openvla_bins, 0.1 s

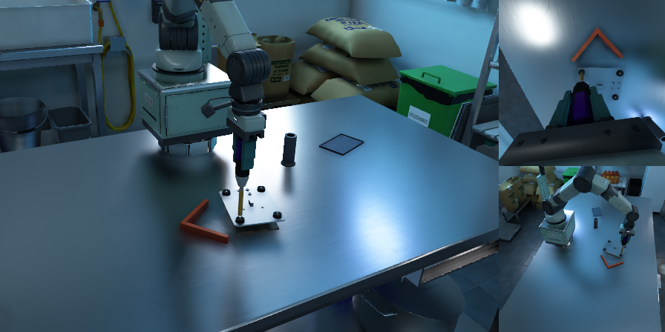R -14 -13 1198, -5 88 46, -47 -43 77, 32. Camera 749, 6 -88 -46

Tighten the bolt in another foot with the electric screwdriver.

128 128 128 128 128 128 0
